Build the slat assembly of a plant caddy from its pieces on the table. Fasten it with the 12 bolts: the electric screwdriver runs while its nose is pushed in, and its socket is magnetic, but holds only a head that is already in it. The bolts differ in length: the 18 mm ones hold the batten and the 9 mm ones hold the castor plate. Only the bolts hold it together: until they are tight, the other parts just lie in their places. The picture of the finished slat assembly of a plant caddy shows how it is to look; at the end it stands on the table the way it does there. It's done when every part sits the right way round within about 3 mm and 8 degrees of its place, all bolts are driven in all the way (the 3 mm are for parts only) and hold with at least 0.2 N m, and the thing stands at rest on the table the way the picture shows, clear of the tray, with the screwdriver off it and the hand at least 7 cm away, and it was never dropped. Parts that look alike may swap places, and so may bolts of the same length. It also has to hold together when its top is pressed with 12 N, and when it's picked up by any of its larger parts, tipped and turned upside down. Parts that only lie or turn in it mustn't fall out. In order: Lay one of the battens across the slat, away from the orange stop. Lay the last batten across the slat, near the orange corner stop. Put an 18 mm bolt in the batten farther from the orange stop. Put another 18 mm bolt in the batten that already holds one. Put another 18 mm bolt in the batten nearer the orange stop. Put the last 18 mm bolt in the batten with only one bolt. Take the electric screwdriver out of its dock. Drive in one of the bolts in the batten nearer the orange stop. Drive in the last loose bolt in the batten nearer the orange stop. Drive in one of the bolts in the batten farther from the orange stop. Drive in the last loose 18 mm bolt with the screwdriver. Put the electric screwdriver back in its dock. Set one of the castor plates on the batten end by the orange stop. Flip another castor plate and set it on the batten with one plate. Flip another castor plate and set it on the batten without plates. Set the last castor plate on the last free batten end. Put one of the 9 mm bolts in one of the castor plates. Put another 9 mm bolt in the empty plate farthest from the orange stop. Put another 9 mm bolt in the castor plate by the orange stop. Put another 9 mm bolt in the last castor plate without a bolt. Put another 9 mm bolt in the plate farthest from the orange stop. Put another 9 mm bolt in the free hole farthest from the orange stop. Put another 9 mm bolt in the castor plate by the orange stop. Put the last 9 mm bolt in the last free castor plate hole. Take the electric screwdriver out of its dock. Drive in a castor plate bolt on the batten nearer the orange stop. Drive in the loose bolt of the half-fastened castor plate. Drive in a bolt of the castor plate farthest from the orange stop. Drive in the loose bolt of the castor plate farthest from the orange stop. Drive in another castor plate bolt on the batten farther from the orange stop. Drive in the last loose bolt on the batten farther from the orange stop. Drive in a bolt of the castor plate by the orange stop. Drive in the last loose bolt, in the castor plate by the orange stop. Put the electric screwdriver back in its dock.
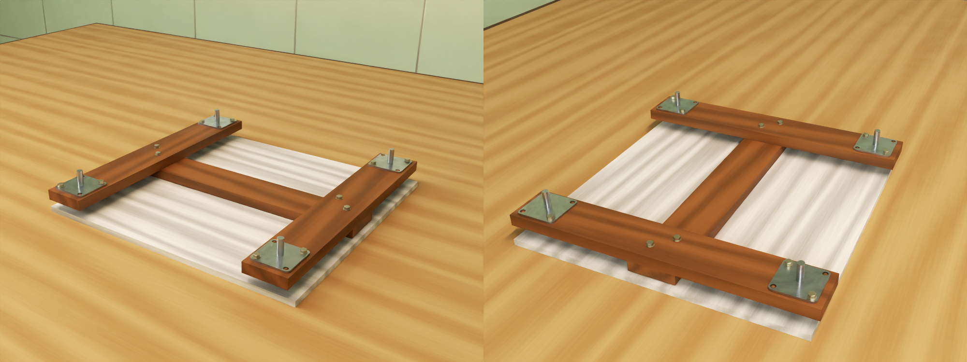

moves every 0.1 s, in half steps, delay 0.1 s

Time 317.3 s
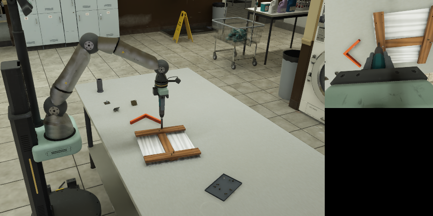C527 R499688619501600501525501403027e414598614

hold
hold
hold
hold
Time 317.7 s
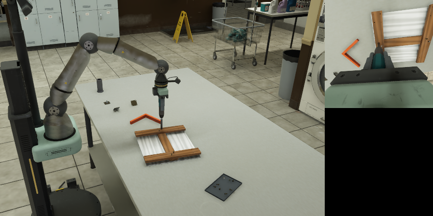C527 R499688620499600501525501403027e415599614

hold
hold
hold
hold
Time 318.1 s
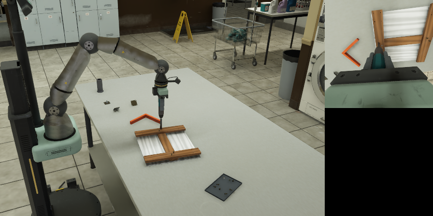C527 R499688620499600501525501403027e415599614

hold
hold
hold
hold
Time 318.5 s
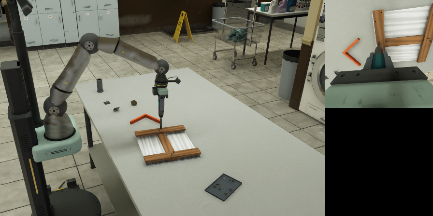C527 R499688621500600502525502403027e415599614

hold
hold
hold
hold
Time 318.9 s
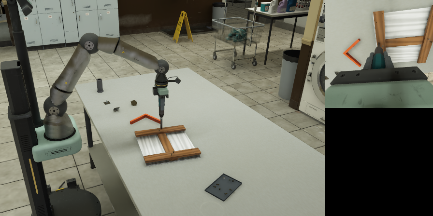C527 R500688620501600502525502403027e415599614

hold
hold
hold
hold
